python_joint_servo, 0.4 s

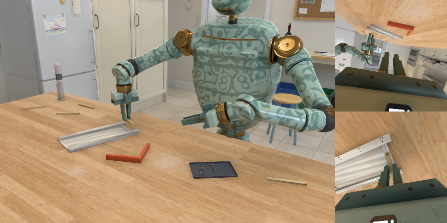R joints 46 58 -37 115 112 -125 20, 442 -323 824, -1 3 -100, -91 42 3, 11. L joints 49 40 -48 109 104 -49 -25, 509 31 912, 22 -91 -35, 97 25 -2, 13. Torso joints 247. Base. Camera 1325 535 1286, -77 -55 -33, -58 81 1
right.servo_j([0.794, 1.013, -0.653, 1.999, 1.954, -2.178, 0.349])
right.gripper.move(0.011)
left.servo_j([0.853, 0.694, -0.833, 1.909, 1.817, -0.850, -0.439])
left.gripper.move(0.013)
torso.move(0.247)
base.move(0.000, 0.000, 0.000)

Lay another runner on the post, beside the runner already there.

right.servo_j([0.675, 1.031, -0.569, 2.008, 1.866, -2.143, 0.140])
right.gripper.move(0.000)
